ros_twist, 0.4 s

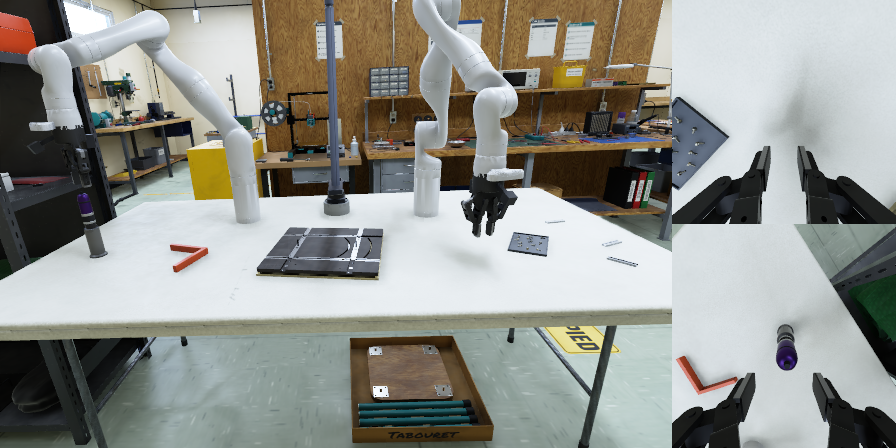R 349 -713 236, 0 0 -100, -62 -79 0, 62. L 451 396 87, 0 0 -100, 27 -96 0, 30. Camera 1373 41 430, -94 -3 -33, -2 100 -4

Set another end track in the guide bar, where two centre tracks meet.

right_twist: {linear: {x: 0.000, y: 0.000, z: 0.000}, angular: {x: 0.00, y: 0.00, z: 0.00}}
right_gripper: {position: 0.062}
left_twist: {linear: {x: 0.034, y: 0.222, z: -0.001}, angular: {x: 0.01, y: 0.00, z: 0.32}}
left_gripper: {position: 0.030}
